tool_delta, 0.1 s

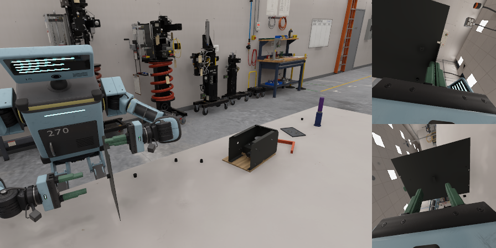R -382 456 672, 90 0 43, 0 100 1, 56. L -288 334 740, -90 -1 -43, 1 -100 0, 1. Base. Camera 624, -1 35 94, 100 4 0

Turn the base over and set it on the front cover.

R500500501500500500490 L500501500499500500499 B500500500
